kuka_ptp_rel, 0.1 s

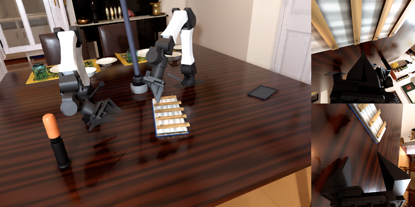R joints -12 7 127 34 39 40, 353 -209 76, 29 73 -62, 59 37 71, 75. L joints 52 5 114 29 82 -65, 323 -4 79, 22 -49 -85, 82 -37 43, 0. Camera 1188 -324 542, -84 29 -46, 36 93 -7

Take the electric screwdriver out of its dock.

R: PTP_REL {A1 -1.71, A2 -2.34, A3 2.59, A4 -5.11, A5 0.46, A6 -2.10}
L: PTP_REL {A1 3.64, A2 -4.11, A3 6.20, A4 -3.30, A5 7.07, A6 1.01}
L: GRIP(0.4)
